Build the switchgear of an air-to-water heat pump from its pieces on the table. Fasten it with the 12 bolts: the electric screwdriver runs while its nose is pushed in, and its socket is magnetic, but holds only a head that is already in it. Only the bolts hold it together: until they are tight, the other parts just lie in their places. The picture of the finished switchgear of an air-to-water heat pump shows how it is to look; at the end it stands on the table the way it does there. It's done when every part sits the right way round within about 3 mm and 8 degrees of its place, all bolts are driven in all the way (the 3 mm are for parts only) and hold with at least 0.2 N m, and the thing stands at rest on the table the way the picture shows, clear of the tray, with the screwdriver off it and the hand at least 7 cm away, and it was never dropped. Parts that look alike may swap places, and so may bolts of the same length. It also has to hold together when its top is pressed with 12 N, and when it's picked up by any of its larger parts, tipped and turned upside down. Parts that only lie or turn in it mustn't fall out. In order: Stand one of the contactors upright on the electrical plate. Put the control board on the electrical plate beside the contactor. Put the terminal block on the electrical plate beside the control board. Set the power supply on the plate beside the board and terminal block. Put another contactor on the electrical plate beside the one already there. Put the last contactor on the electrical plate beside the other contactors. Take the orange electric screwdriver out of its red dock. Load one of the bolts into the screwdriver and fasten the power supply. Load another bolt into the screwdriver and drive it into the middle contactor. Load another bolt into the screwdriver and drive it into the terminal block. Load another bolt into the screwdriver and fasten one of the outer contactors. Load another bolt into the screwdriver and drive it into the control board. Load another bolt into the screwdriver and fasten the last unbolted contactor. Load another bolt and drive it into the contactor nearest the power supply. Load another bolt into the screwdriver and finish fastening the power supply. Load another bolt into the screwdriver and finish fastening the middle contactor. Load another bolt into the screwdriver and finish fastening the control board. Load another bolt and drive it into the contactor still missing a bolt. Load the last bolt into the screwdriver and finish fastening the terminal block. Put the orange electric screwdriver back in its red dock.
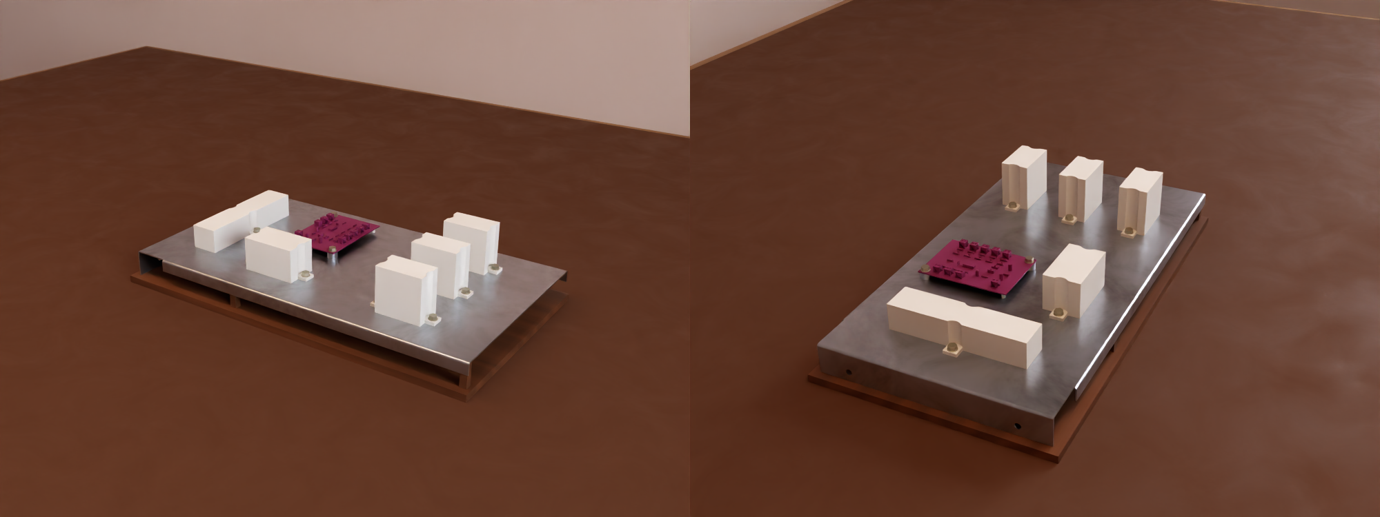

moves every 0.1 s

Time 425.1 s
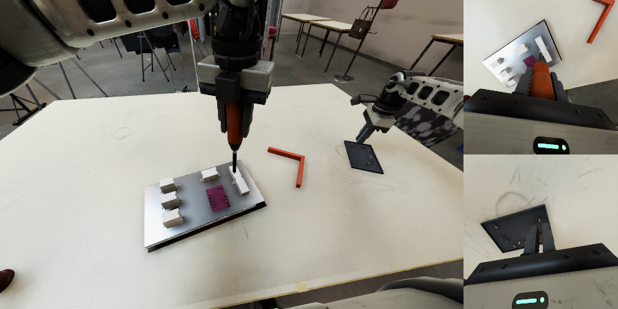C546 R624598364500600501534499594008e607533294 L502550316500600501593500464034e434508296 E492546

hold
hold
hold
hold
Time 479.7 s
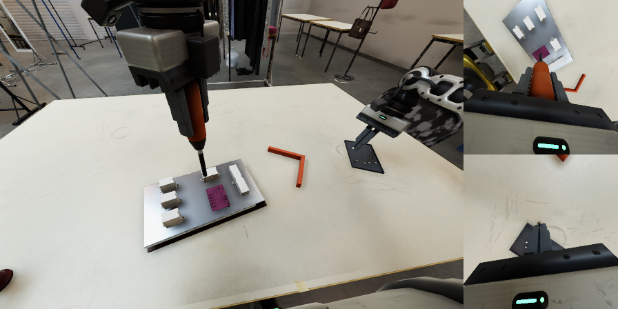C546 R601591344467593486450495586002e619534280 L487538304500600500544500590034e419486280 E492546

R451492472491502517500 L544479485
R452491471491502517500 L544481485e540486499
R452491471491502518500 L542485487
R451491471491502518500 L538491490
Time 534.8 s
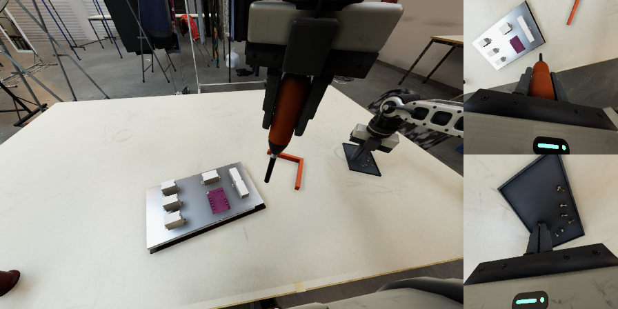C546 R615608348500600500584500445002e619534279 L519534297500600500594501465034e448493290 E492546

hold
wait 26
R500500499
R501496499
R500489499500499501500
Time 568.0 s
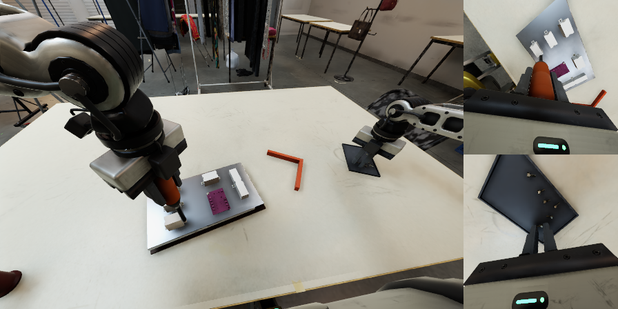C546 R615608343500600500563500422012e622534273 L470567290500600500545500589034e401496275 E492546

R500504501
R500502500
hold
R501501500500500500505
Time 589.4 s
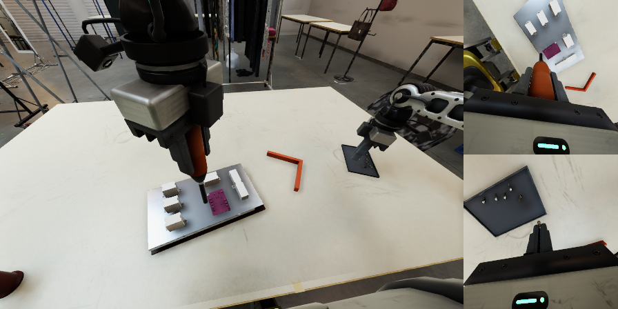C546 R605599341487599495459490409002e622534273 L489545292499600500545500589034e416486278 E492546

R478497488501469511500 L547476505
R478497488502469511500 L546476506
R478496489503469512500 L543479506
R478495489504469513500 L538485506
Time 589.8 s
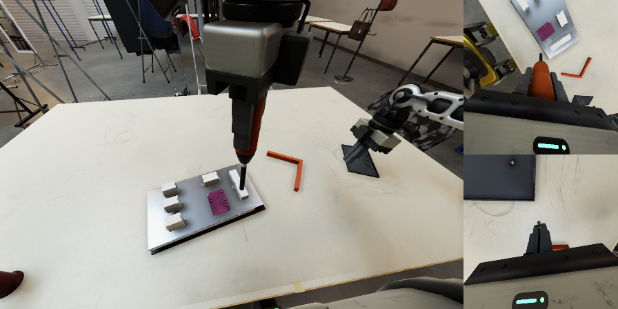C546 R595597336474596489507491401002e623534272 L508536295499600500545500590034e435481281 E492546

R478496488505469513500 L532492505e531497501
R478496488506470513500 L522499505
R478495489507471513500 L514504505
R478495490508471514500 L507504504
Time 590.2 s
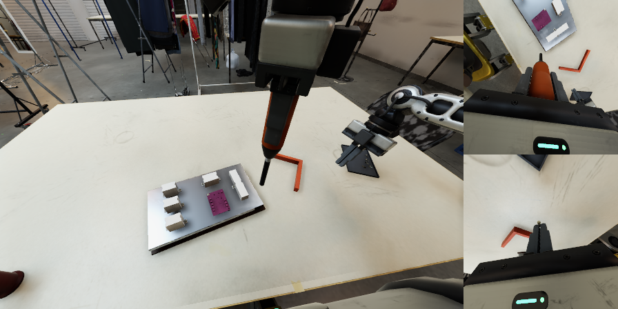C546 R586596331461591484550506414002e623535271 L517536297499600500544500590034e446482282 E492546

R478495489509471515500 L503502502
R478495489510472515500
R478495488511473515500
R478496488512474516500
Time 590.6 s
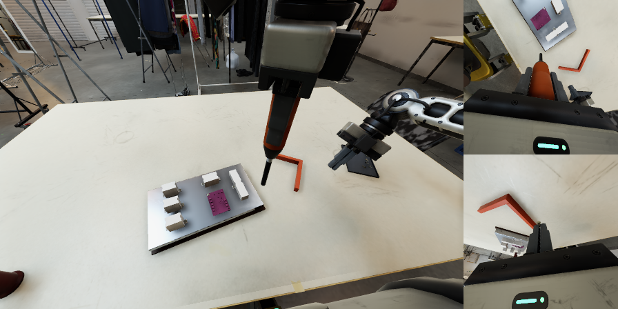C546 R576593326449583478577532445002e623535270 L517537297500600500545500590034e447482282 E492546

R479495489513474517500
R479495490514475517500
R478495490515475517500
R479495489516476517500
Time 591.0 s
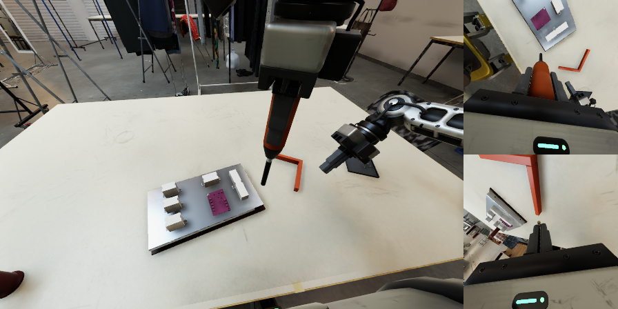C546 R567591322438574474579560486002e624536269 L517537297500600500545500590034e447482282 E492546

R479495488516477518500
R480495489517478518500
R480495489518479518500
R479495489519480518500
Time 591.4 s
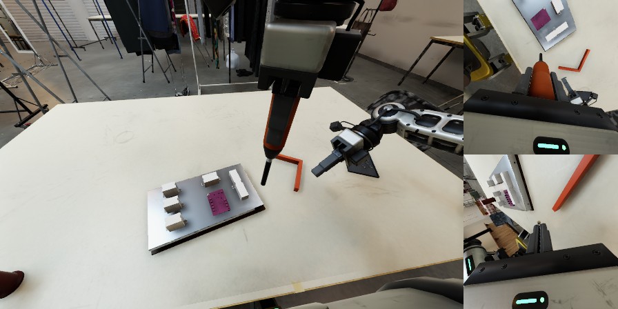C546 R558589317429564470557577527002e624537269 L517537297500600500545500590034e447482282 E492546

R478495489519480519500e499500502
R479495489520481519500
R479495489521482520500
R480496488521483520500
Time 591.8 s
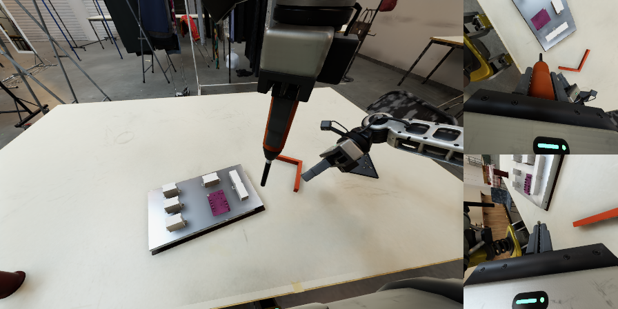C546 R548588312421551466522575563002e624539269 L517538297500600500545500590034e447482282 E492546

R480495489522484520500
R479495489522486520500
R479494489522487520500
R480494490523488521500
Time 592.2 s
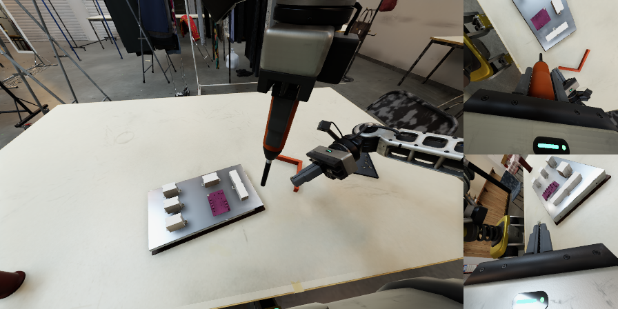C546 R539585307415538464486551585002e623541269 L517538297500600500545500590034e447482282 E492546

R480494489524488521500
R480494489524490520500
R480494489522492519500e498505504
R479494490518494516500
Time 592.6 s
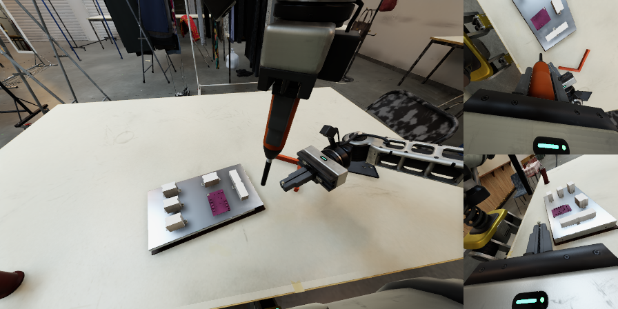C546 R530582302411525462464512592002e622543270 L517537297500600500544500590034e447482282 E492546

R478493490513496512500
R478493489507497506500
R479494490503499502500
R483495492
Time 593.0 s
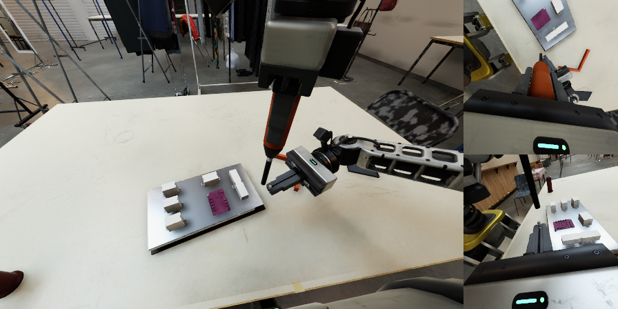C546 R521579298410521461460500592002e621545273 L517536297500600500545500590034e447482282 E492546

R488496494
R493497497
hold
hold
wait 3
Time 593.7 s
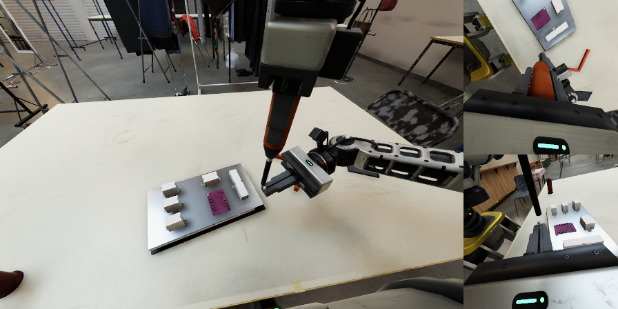C546 R518578297410521461461500592002e620546273 L517537297500600500545500590034e447482282 E492546

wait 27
R499499500
R497495501
R496492501
R497492501
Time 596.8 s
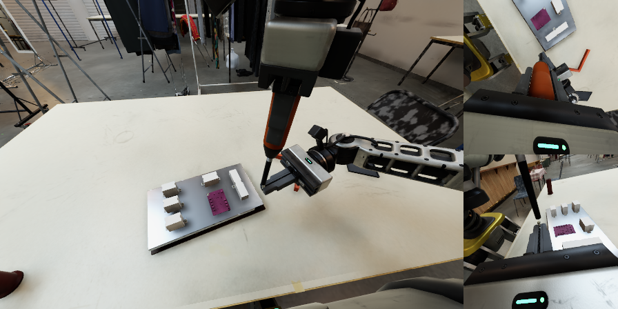C546 R517576297410521461461500592002e620546274 L517537297500600500545500590034e447482282 E492546

R499494500
hold
R499499499
hold
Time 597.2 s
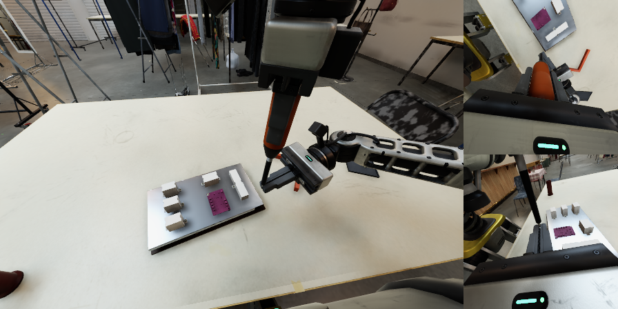C546 R517575297410521462461500592002e620545274 L517536297500600500545500590034e447482282 E492546

R498500499
hold
L501499500501503499500
L501499500501515499500
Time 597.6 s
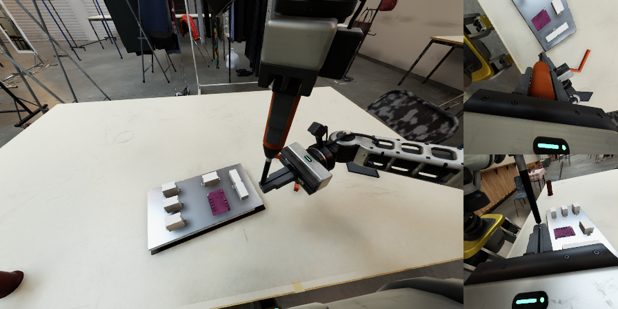C546 R516575297410521461461500592002e620545274 L517536297499600500546500589034e447482282 E492546

R500499500 L500500500500526499500
R501499501 L500500500500531499500
L500500500500531499500e497507506
R501499501 L500500500500531499500
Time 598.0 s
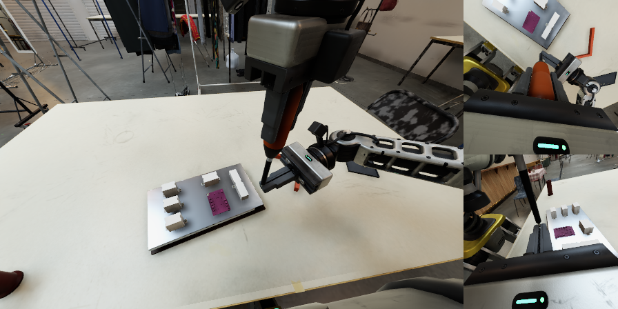C546 R517575297410521461460500592002e620545274 L517536297499600501579500561034e446485285 E492546

R501499501 L500500499500531500500
R501500500 L499500499500532500500
L499500499499532500500
R500499499 L499500500499531500500
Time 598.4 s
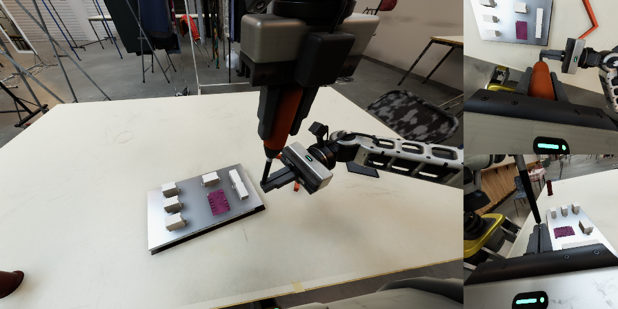C546 R517575297410521461460500592002e620545274 L517537297500600501598500518034e446490288 E492546

R499499500 L500500500499531501500e501507504
L500500499500531501500
L500500499500531500500
L500499500499532500500
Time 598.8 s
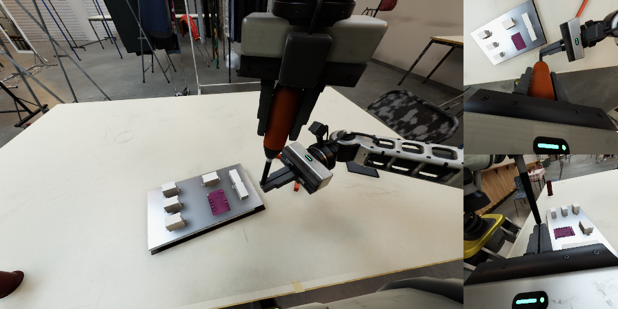C546 R517574297410521461460500592001e620545274 L517537297500600501596501471034e446493290 E492546

L500499500499529500500
L500500499500517500500
hold
R500499500
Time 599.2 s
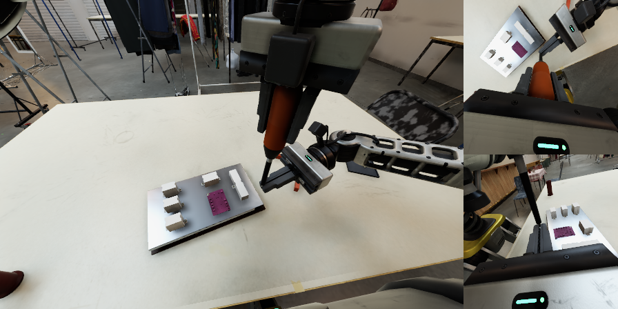C546 R517575297410521461461500592002e620545274 L517537297500600501584501446034e446495291 E492546

L500499500
hold
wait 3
R500500500
R500501500500500500514
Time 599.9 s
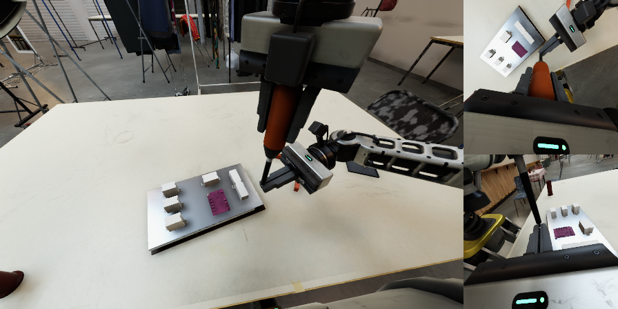C546 R517574297410521461460500592002e620545274 L517537297500600501584501446034e446495291 E492546

R500501500500500500506
hold
hold
hold
R500502500
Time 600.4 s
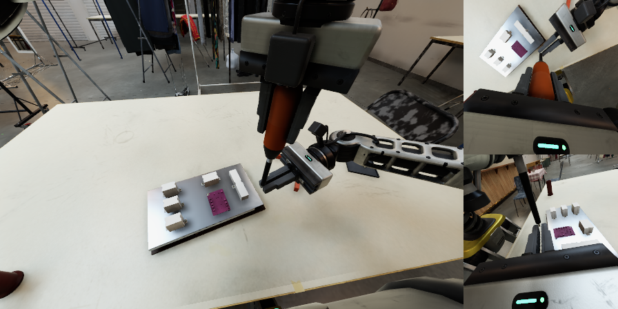C546 R517575297410521461461500592005e620545274 L517537297500600501584501446034e446496291 E492546

R500503500
R500505500
R500507500
R500508500
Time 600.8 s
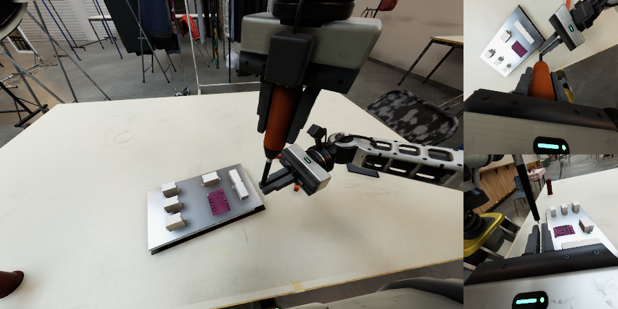C546 R517577298410521461460500592005e620546274 L517537297500600501584501446034e446496291 E492546

R499507500
R499504500
R500502500
hold
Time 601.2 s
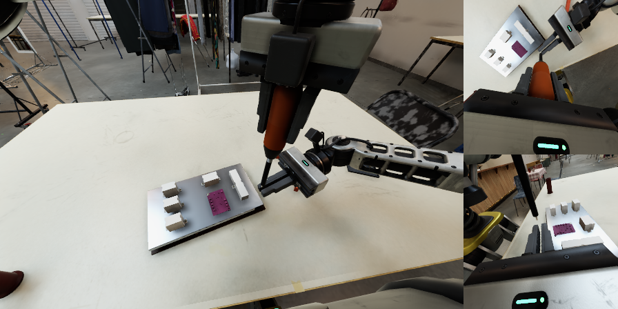C546 R517579298410521461460500592005e619547275 L517537297500600501584501446034e446496291 E492546

hold
hold
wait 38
R503500502 L496500500
R509500505 L489501501500499500500
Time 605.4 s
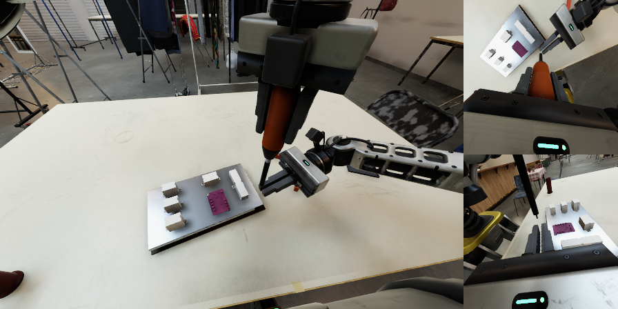C546 R518579298410521461460500592005e619547274 L516537297500600501584501446034e446496292 E492546

R517501508498500499506 L478504504500498500500
R524503510495502496500 L466507507500497500500e466504500
R527504511489504491500 L457509508500496500500
R526505511482506485500 L453510508500496500500
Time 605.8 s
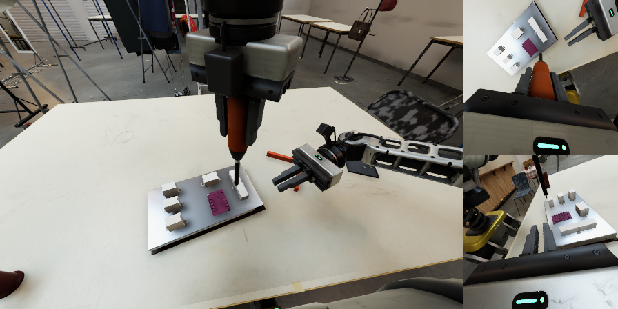C546 R528580303411525462465515593011e622544272 L500541300500600501587500451034e432498292 E492546

R524507511478508482500 L453510508499495500500
R522506510477509480500 L453510508499495501500e458510489
R522506510476510479500 L453510508500496501500
R522506510476512479500 L453509509500496500500
